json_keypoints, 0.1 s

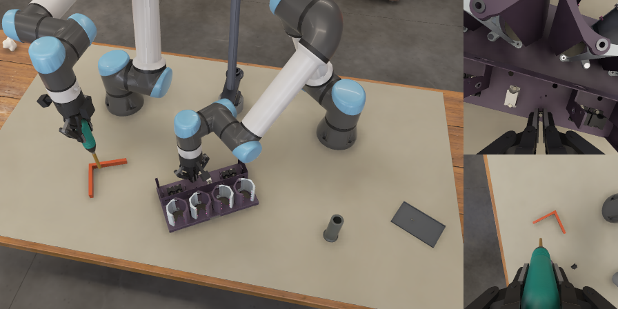R 469 -326 1096, 0 2 -100, -100 8 1, 36. L 378 -56 807, 1 0 -100, 73 -68 1, 5. Camera 1122 219 2011, -58 -11 -81, -19 98 0
{"right": {"points": [469.5, -328.4, 1215.7, 496.6, -328.3, 1095.5, 441.2, -323.8, 1095.9]}, "left": {"points": [376.9, -55.3, 927.2, 386.8, -64.1, 807.3, 368.4, -47.0, 807.1]}}

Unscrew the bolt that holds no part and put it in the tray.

{"right": {"points": [469.5, -328.4, 1216.9, 492.0, -327.9, 1096.8, 445.8, -324.1, 1097.1]}, "left": {"points": [376.9, -55.4, 927.9, 387.5, -58.5, 808.0, 367.8, -52.2, 807.9]}}
